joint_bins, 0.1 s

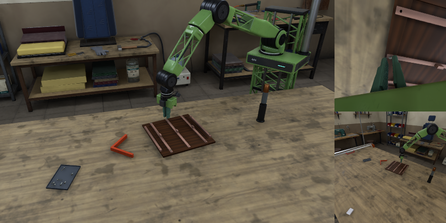R joints 10 64 74 0 41 -12, 1027 -173 27, 1 0 -100, -2 100 0, 13. Torso joints 700. Base. Camera 2066 750 874, -65 -57 -50, -66 75 -1

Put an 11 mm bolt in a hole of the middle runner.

128 128 129 127 127 98 31 128 128 128 128
